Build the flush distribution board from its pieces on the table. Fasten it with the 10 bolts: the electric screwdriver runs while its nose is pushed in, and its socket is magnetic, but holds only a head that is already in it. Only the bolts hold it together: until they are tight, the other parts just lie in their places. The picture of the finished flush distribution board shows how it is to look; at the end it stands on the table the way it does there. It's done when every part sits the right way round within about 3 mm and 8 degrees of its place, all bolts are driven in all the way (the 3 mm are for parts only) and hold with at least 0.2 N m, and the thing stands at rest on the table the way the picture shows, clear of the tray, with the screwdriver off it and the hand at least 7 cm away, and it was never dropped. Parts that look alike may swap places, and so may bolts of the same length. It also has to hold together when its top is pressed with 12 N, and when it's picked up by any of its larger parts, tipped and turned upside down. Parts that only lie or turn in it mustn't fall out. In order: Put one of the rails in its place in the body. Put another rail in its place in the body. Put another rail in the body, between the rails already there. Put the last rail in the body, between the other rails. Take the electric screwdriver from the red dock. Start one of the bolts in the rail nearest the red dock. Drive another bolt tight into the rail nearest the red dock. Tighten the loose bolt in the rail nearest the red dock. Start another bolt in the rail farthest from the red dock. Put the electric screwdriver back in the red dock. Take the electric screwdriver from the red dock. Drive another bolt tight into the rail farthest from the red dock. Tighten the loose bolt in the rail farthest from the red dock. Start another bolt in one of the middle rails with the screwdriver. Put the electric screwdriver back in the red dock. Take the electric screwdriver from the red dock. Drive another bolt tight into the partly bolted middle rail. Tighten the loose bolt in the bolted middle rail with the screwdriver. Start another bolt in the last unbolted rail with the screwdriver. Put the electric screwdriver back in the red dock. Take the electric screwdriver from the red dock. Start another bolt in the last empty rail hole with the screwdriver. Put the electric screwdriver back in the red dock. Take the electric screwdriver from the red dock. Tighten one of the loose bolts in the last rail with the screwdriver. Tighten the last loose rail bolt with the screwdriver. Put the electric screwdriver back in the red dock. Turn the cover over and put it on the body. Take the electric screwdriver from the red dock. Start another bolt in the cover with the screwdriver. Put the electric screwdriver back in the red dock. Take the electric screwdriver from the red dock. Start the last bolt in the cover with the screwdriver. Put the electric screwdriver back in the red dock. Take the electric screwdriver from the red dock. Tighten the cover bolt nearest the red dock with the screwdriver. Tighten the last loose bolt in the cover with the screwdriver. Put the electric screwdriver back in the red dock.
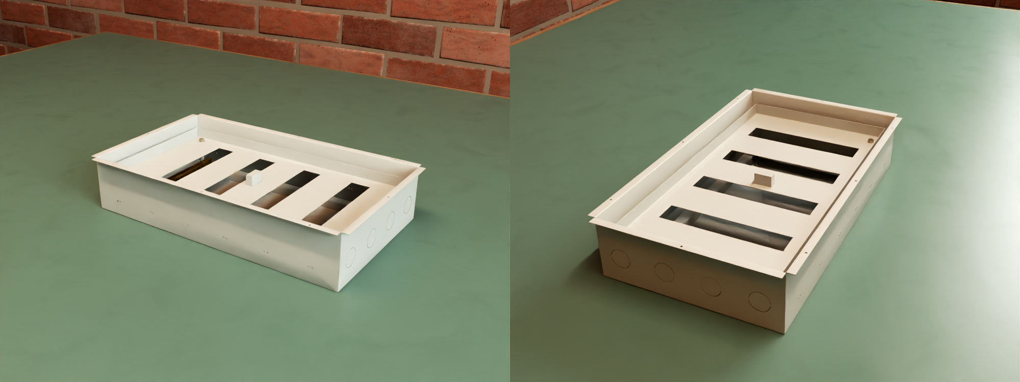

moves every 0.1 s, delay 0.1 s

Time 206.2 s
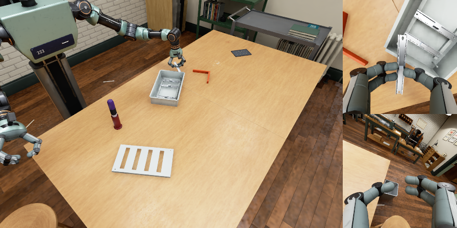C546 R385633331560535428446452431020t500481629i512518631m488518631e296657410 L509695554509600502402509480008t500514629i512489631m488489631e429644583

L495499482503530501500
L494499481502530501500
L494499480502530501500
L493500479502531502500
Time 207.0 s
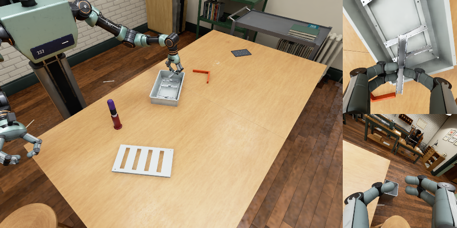C546 R385633331560535428446452431020t500481629i512518631m488518631e296657410 L504695536506600502426504567008t500514629i512489631m488489631e429650571

L489504477502531502500
L487504476501530502500
L486505474500530502500
L486506475500530503500
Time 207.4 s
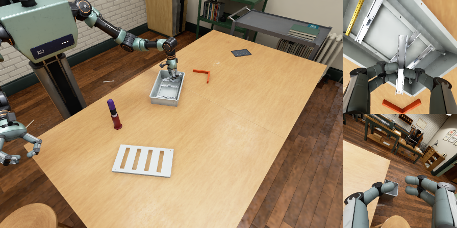C546 R385633331560535428446452431020t500481629i512518631m488518631e296657410 L500698526504600502464500593008t500514629i512489630m488489630e428654563

L485508475501529503500t500496498
L487511479501525503500
L489516483500520502500
L492521488499514501500
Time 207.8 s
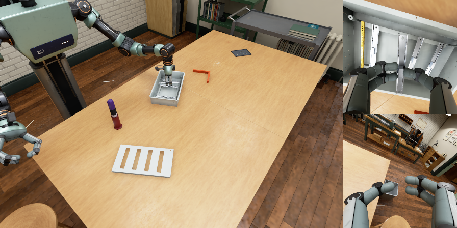C546 R385633331560535428446452431020t500481629i512518631m488518631e296657410 L494702515501600502505498600008t500514629i512489630m488489630e425657555

L495523494500508501500
L497521498
L499516500
L499511500
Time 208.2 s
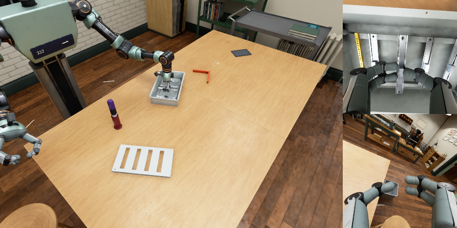C546 R385633331560535428446452431020t500481629i512518631m488518631e296657410 L492711511499600501520499598008t500514629i512489630m488489630e423659551

L499505500
hold
hold
hold
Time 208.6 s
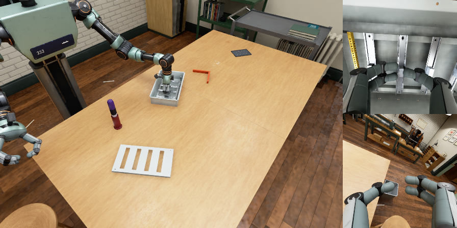C546 R385633331560535428446452431020t500481629i512518631m488518631e296657410 L492715511499600501519499598008t500514629i512489630m488489630e422659551

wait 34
L499500501
L499501501t500496499
L499502501
hold
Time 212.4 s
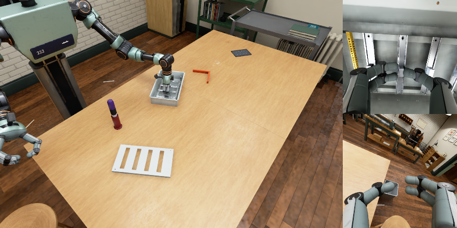C546 R385633331560535428446452431020t500481629i512518631m488518631e296657410 L492715511499600501519499598008t500514630i512489630m488489630e422659551

L500501500t500496498
L500501500
L499501501
Lt500497499i500504498
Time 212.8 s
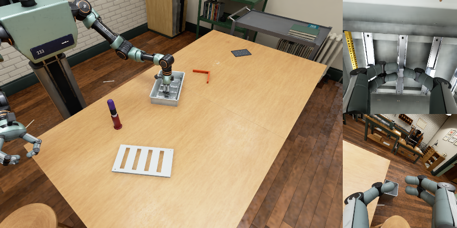C546 R385633331560535428446452431020t500481629i512518631m488518631e296657410 L492716511500600501519499598008t500514630i512489630m488489630e422659551

Lt500499499i500502499m500502499
Lt500501500i500499500m500499500
Lt500502500i500498500m500498500
hold
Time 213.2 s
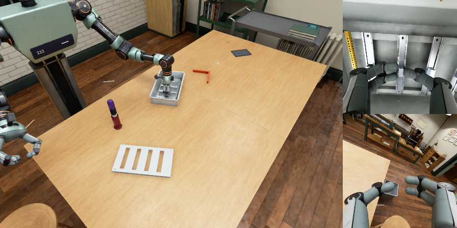C546 R385633331560535428446452431020t500481629i512518631m488518631e296657410 L492716511500600501519499598009t500514629i512489630m488489630e422659551

hold
Lt500502500i500498500m500498500
Lt500505501i500495500m500496500
Li500496500
Lt500502500i500497500m500497500
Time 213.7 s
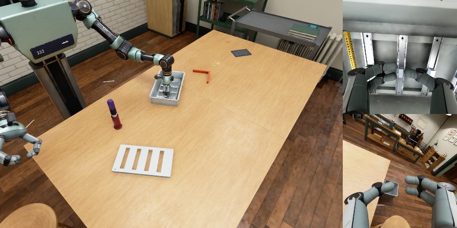C546 R385633331560535428446452431020t500481629i512518631m488518631e296657410 L492716511499600501519499598014t500517629i512486630m488486630e422659551

Lt500499500m500498500
Li500499500
Lt500499500
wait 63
L499497500
L499493500
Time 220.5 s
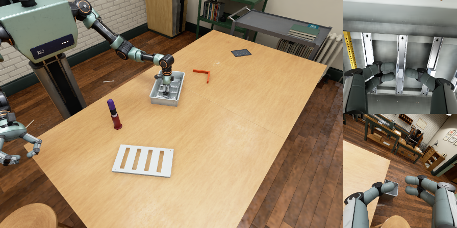C546 R385633331560535428446452431020t500481629i512518631m488518631e296657410 L492716511499600501519499598019t500519630i512483631m488483631e422659551

L499485501
L500477500
L500470495498501498500
L500466488496502495500
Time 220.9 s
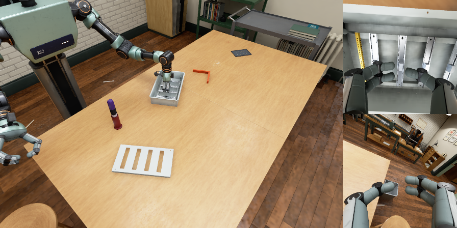C546 R385633331560535428446452431020t500481629i512518631m488518631e296657410 L492709511500600501519499598019t500519630i512483631m488483631e423659551

L499468478493504492500
L499471468490505490500
L497476462488506488500
L495478457486507486500
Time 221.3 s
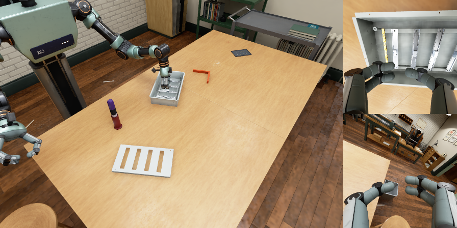C546 R385633331560535428446452431020t500481629i512518631m488518631e296657410 L492695499513599488526508596019t500519630i512483631m488483631e422659551

L492478457484507485500
L490476457483506486500
L487473458482505487500
L486473460482504487500
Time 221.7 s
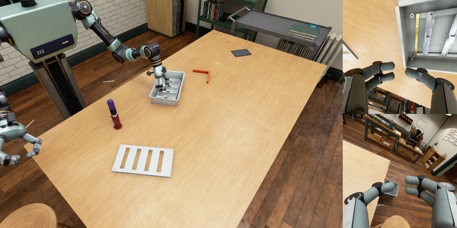C546 R385633331560535428446452431020t500481629i512518631m488518631e296657410 L489685479531588464538523589019t500519630i512483631m488483631e416664549

L485475466483504489500
L486477472486503491500
L490483481489502493500
L493488488492502496500
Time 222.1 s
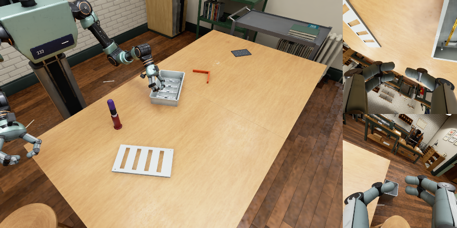C546 R385633331560535428446452431020t500481629i512518631m488518631e296657410 L483674465541572444547536581019t500519630i512482631m488483631e408669546

L496494495496501498500
hold
hold
hold
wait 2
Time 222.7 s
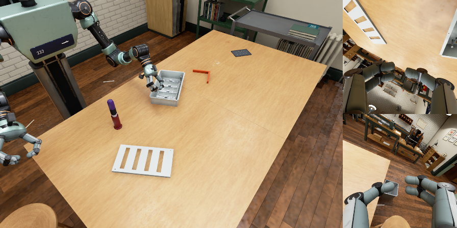C546 R385633331560535428446452431020t500481629i512518631m488518631e296657410 L482672462543568440549539578019t500519630i512482631m488483631e405670546

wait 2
Li500499501m500499501
Lt500508507i500493507m500493507
Lt500523515i500474516m500474516
Lt500545517i500460516m500460516
Lt500546509i500456509m500456509
Lt500532502
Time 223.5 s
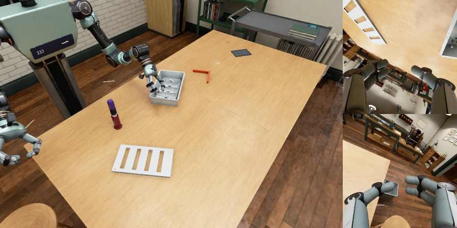C546 R385633331560535428446452431020t500481629i512518631m488518631e296657410 L482672462543568440549539578063t500540645i512460646m488460646e405670546

Lt500517497
Li500491498m500491498
hold
hold
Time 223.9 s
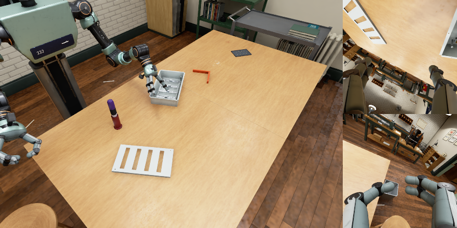C546 R385633331560535428446452431020t500481629i512518631m488518631e296657410 L482672462543568440549539578126t500574646i512430647m488430647e405670546

hold
Lm500499500
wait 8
L498500500500500501500t500493500i500506500m500506500
L496503499499500504500t500487500i500512500m500512500
